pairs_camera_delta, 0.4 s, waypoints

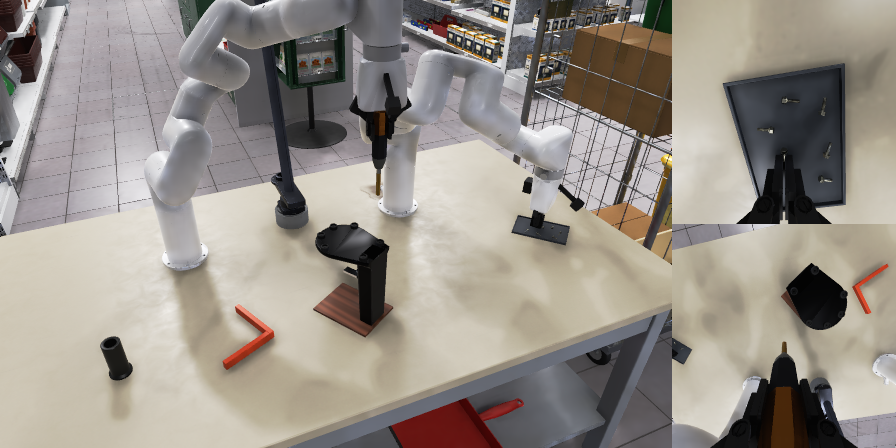R 94 -207 1093, 2 83 56, -98 12 -13, 30. L 589 -14 1490, 2 83 56, -59 46 -67, 2. Camera 856, -3 -83 -55

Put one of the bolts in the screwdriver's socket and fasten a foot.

R: position x=+0 y=-1 z=-1 grip=-10 | L: position x=-1 y=-4 z=-3 rotation rx=+0.1 ry=-0.1 rz=-0.1 grip=-2
